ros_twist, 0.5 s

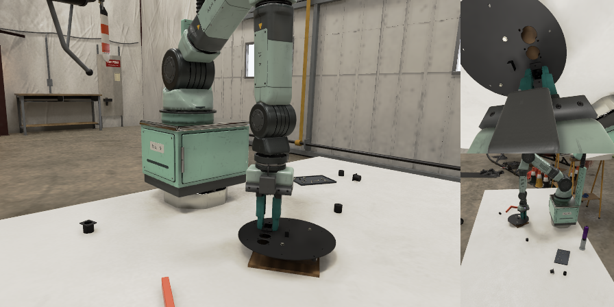R 348 -58 809, 0 1 -100, -82 -57 0, 21. Camera 806 -572 1091, -74 65 -19, 66 75 2

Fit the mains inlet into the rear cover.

twist: {linear: {x: 0.000, y: 0.000, z: 0.000}, angular: {x: 0.00, y: 0.00, z: 0.00}}
gripper: {position: 0.036}
